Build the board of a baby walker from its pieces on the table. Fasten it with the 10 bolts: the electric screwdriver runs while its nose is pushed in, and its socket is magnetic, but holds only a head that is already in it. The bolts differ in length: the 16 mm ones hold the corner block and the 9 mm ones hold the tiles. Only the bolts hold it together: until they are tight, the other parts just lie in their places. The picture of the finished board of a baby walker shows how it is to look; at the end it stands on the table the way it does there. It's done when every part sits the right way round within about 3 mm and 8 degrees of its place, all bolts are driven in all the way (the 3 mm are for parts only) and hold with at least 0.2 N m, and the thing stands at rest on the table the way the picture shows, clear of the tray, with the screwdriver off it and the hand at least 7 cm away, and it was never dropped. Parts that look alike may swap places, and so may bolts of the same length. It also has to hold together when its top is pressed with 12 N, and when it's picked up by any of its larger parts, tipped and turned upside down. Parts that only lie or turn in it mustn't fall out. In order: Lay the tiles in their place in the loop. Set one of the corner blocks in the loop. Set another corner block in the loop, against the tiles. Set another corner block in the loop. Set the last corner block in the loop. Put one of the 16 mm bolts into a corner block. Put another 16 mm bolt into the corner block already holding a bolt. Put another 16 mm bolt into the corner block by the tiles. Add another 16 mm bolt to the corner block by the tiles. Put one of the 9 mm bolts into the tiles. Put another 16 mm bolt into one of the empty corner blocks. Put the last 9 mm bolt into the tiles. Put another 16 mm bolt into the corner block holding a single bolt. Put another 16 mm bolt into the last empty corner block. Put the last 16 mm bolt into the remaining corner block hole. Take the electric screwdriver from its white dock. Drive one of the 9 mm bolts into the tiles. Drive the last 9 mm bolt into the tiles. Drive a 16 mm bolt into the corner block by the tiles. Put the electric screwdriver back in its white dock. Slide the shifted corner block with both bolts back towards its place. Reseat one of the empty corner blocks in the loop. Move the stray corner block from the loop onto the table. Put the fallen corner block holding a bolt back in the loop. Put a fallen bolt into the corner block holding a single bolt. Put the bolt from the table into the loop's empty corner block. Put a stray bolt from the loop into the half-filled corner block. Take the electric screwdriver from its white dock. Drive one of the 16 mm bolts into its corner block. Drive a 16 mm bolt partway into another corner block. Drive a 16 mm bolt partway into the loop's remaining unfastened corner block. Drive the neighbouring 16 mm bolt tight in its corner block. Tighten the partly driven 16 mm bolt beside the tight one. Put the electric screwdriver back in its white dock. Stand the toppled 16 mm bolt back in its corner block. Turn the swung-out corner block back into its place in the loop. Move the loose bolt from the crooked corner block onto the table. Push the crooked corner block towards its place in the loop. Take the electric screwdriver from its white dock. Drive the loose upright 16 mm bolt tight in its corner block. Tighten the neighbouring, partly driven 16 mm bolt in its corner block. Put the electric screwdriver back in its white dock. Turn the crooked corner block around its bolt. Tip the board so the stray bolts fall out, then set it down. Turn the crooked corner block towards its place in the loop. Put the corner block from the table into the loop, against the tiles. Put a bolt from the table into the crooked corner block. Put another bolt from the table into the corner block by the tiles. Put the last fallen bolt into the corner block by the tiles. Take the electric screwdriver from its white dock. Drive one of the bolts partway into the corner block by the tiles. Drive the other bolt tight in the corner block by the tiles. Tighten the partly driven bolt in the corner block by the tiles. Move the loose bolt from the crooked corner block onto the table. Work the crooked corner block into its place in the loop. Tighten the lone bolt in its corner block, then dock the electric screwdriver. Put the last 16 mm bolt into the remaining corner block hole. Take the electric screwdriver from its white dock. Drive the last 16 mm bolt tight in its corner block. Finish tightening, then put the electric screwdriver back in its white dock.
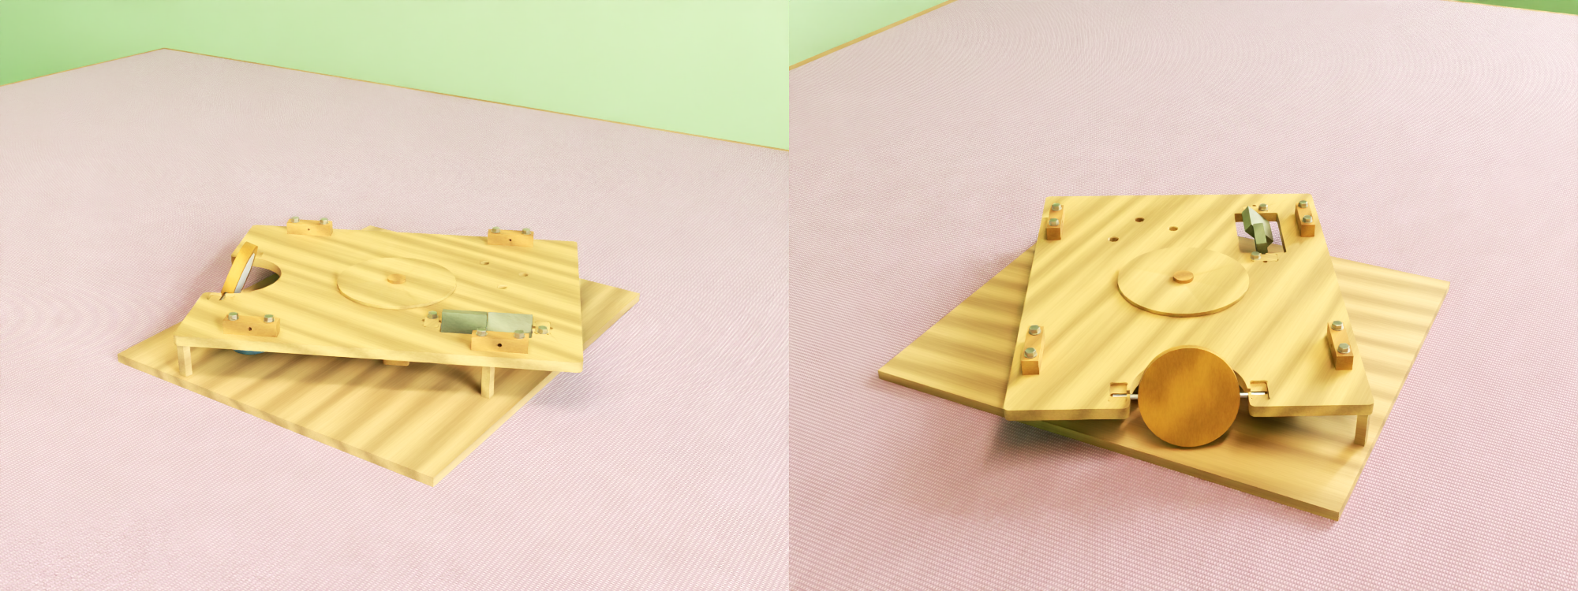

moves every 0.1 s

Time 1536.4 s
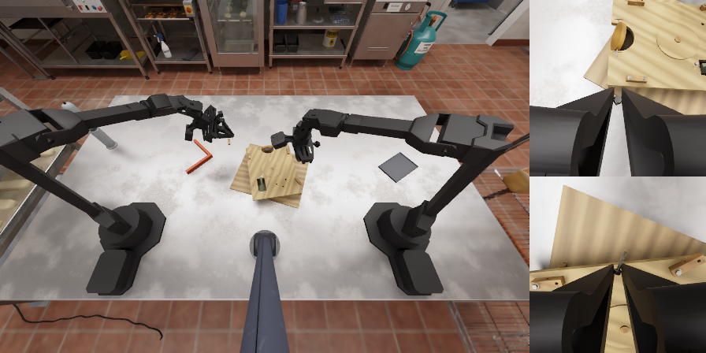C560 R530650351496600504513504401006 L467634367564576512519500402006 E500560

R524502561502516502500
R527502560502516502500
R530502558502516502500
R532503556502516502500
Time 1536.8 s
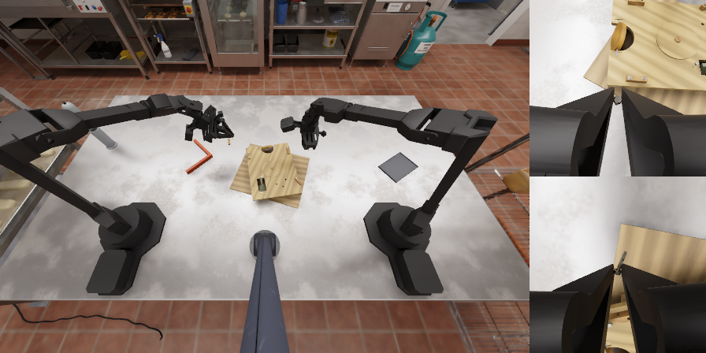C560 R540653368497600504496504400006 L467634367564576512519500402006 E500560

R534505554502515502500
R535509552502515502500
R532515547502513502500
R527520539502511502500
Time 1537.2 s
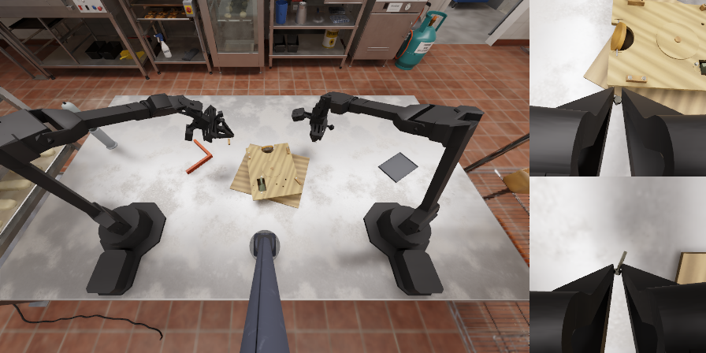C560 R553659383498600505479504402006 L467634367564576512519500402006 E500560

R518522525502507501500
R509521512501504501500
R502517504
R500513500
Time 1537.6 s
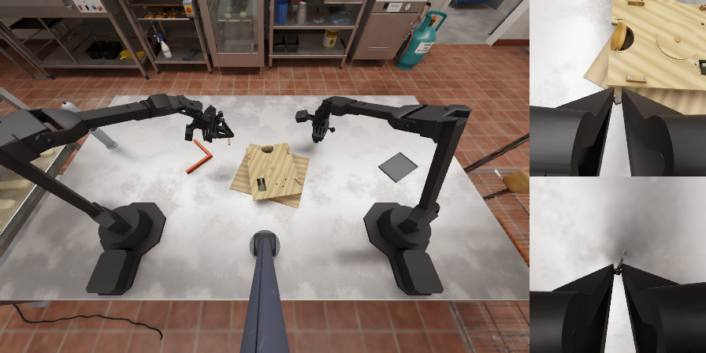C560 R556666387498600505475504403006 L467634367564576512519500402006 E500560

R499507500
R499502501501500500514
R499499501501500500507
hold
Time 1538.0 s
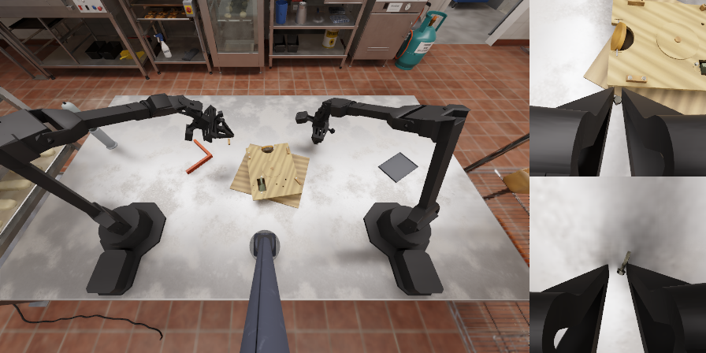C560 R557667388498600506475505403013 L467634367564576512519500402006 E500560

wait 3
R498497499
R496486502502500501500
R495474505503500502500
R495467505
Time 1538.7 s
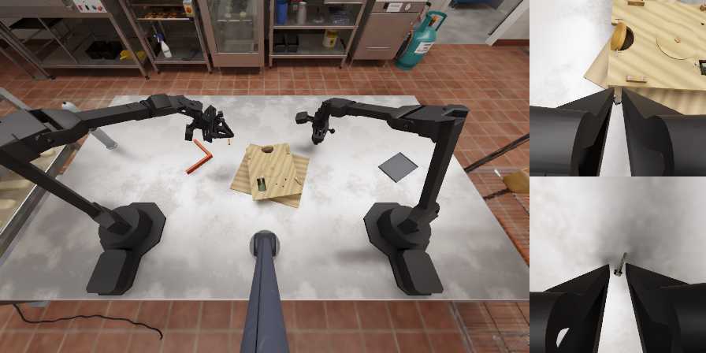C560 R557667387498600505475504403013 L467634367564576512519500402006 E500560

R494463507
R494466507
hold
hold
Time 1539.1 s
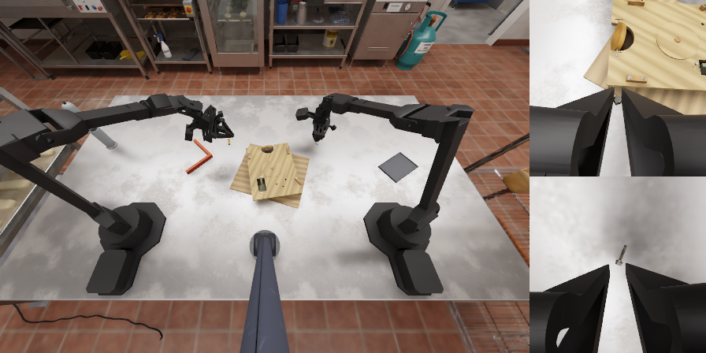C560 R556663387498600505475504403013 L467634367564576512519500402006 E500560

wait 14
L503490503
L509492504
L517493507501500499500
L530493510
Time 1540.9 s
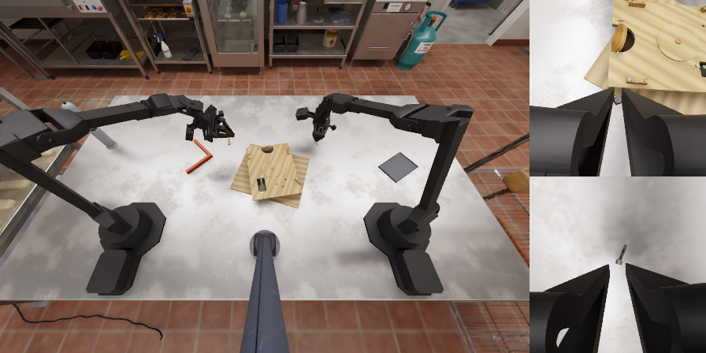C560 R556662387498600505475504403013 L468634368564576512520499402006 E500560

L542492511
L553492510
L561493509
L565496506
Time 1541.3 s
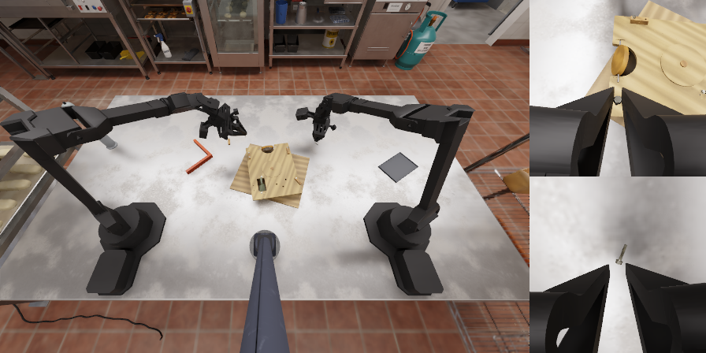C560 R556662387498600505475504403013 L482635371564576512520498402006 E500560

L567498504502502498500
L567499500
L566499498502501497500
L565500494
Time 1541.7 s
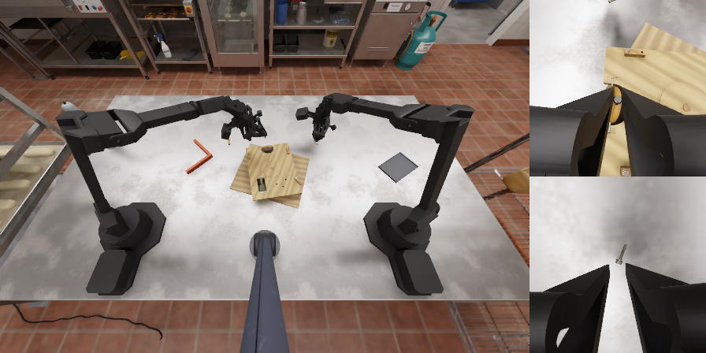C560 R556662387498600505475504403013 L502637371564576511519498402006 E500560

L563502490502501497500
L559505487502501497500
L550507487502501496500
L538509490
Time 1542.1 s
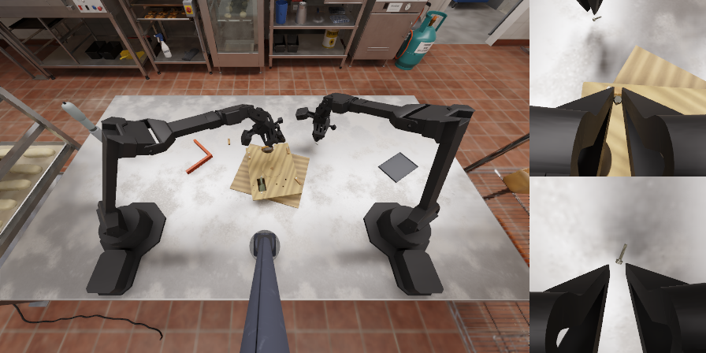C560 R556662387498600505475504403013 L521642367565575510519497402006 E500560

L525509495
L513508499502499498500
L506505501
hold
